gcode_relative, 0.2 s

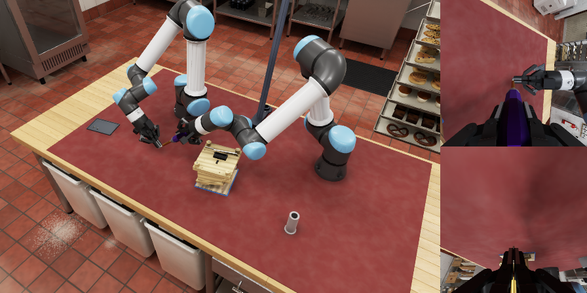R 419 -336 81, 0 65 -76, -100 0 1, 2. L 418 -178 209, 0 -72 -70, 0 -70 72, 30. Camera 1221 484 1143, -62 -36 -70, -52 86 2

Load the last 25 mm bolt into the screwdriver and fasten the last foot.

T1 G91 G1 X-0.1 Y4.7 Z5.0 A0.0 B0.0 C0.0 S0.0
T2 G91 G1 X0.0 Y0.0 Z0.0 A0.0 B0.0 C0.0 S20.3
